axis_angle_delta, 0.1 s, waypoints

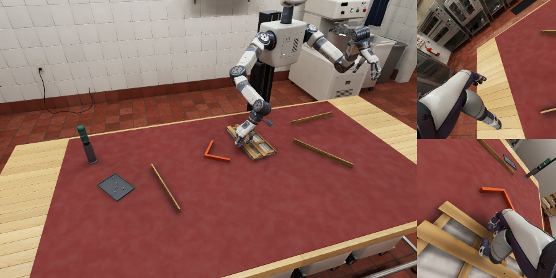R 535 -670 12, -2 9 -100, -12 -99 -8, 10, tips 17 29 106, 18 64 108, 7 45 63, -10 43 56, -22 42 51. L 618 95 275, 0 0 -100, -100 0 0, 96, tips 15 12 123, 21 -106 124, 4 -106 125, -13 -107 122, -28 -104 102. Base. Camera 1350 -1371 833, -69 41 -59, 51 86 0

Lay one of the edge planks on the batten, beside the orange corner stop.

right position: 0.0 0.0 -0.1; rotation: -0.97 -0.24 -0.10 0.5; gripper: 0.0; thumb: 0.0 0.3 -0.1; index: 0.1 -0.4 -0.1; middle: 0.0 -0.1 0.1; ring: 0.0 -0.1 0.1; little: 0.0 0.0 0.0
left position: 0.0 0.0 0.0
base: 0.0 -0.1 0.0
